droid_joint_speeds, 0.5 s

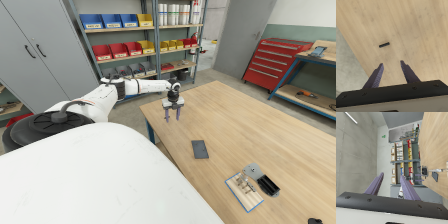R joints 73 82 -116 108 40 61 -50, 424 -215 295, 47 84 27, -11 35 -93, 60. L joints 63 62 -76 72 -98 77 76, 487 480 52, 0 -1 -100, 92 -39 0, 62. Torso joints 385. Base. Head 52 41. Camera 122 66 602, 47 59 -66, 79 -62 0

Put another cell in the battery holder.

[0.00, 0.00, 0.00, 0.00, 0.00, 0.00, 0.00, 0.52, -0.06, -0.03, 0.01, -0.22, 0.03, -0.08, 0.12, 0.52, 0.000, 0.000, 0.000, 0.000, 0.00, 0.00]
